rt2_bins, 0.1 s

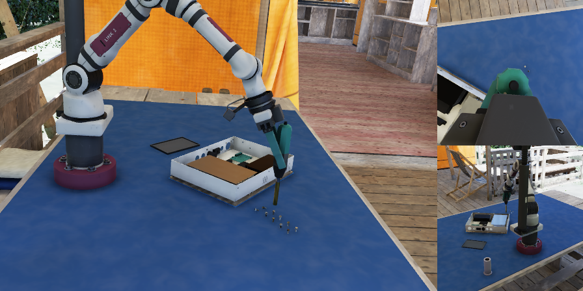R 518 -174 153, 43 -12 -89, -26 -97 1, 34. Camera 283 -1167 557, 7 93 -35, 100 -5 8

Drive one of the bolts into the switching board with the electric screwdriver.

0 128 128 128 128 128 128 254
